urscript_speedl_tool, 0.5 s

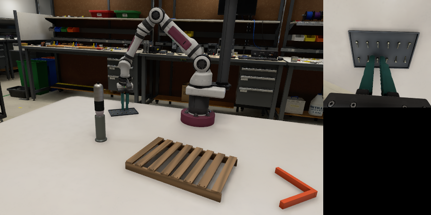R -189 404 1227, -4 99 11, -96 0 -30, 11. Camera 428, 1 31 95, 100 -3 0

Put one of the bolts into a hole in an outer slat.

speedl(in_tool([0.001, 0.001, 0.017, 0.00, 0.00, 0.00]), a=5)
rq_move(229)
